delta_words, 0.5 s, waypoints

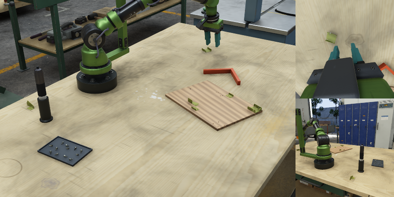R 302 678 1783, 13 98 16, 81 0 -59, 40. Camera 1503, -1 48 88, 100 2 0

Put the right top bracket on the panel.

R left 18 down 4 away 48 ccw 10
